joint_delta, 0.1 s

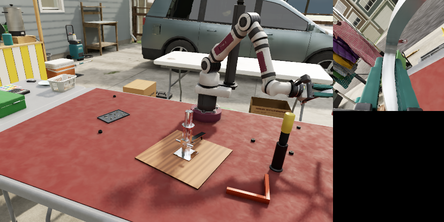R joints -51 38 113 97 86 49, 170 521 276, -26 96 -1, 62 16 -76, 19. Camera 1217 218 557, -86 -32 -40, -36 93 3

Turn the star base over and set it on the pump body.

R545473517478507409481
